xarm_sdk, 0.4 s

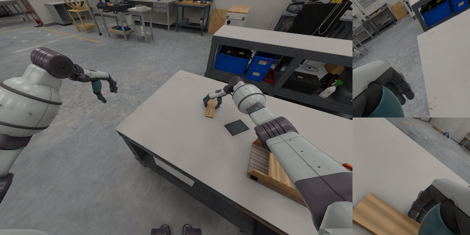R 875 -291 21, 0 2 -100, 30 95 2, 61, tips 22 16 153, 30 98 154, 6 98 154. L 684 366 295, 0 0 -100, -97 26 0, 66, tips 21 -15 153, 30 -101 155, 6 -101 154. Base. Head 0 50. Camera 178 0 705, 64 0 -77, 0 -100 0
right.set_servo_cartesian([875.1, -291.0, 21.0, 179.1, -0.5, 162.3])
right.set_gripper_position(437)
right.move_thumb(21.6, 16.5, 153.4)
right.move_index(29.8, 98.1, 154.4)
right.move_middle(6.0, 98.1, 154.4)
left.set_servo_cartesian([684.0, 366.0, 294.7, -179.9, -0.1, -105.0])
left.set_gripper_position(468)
left.move_thumb(21.2, -15.0, 153.2)
left.move_index(30.0, -101.0, 154.5)
left.move_middle(5.7, -100.9, 154.0)
base.move(0.0, 0.0, 0.0)
head.move(0.0, 50.1)

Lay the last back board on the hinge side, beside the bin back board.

right.set_servo_cartesian([875.2, -290.8, 16.0, 179.1, -0.5, 162.4])
right.set_gripper_position(303)
right.move_thumb(22.5, 30.4, 151.5)
right.move_index(29.8, 88.8, 153.6)
right.move_middle(6.0, 92.6, 153.6)
left.set_servo_cartesian([684.1, 366.0, 294.6, -179.9, -0.1, -105.0])
left.set_gripper_position(472)
left.move_thumb(21.2, -14.7, 153.2)
left.move_index(30.0, -101.2, 154.5)
left.move_middle(5.8, -100.6, 154.0)
base.move(-0.1, -0.1, 0.0)
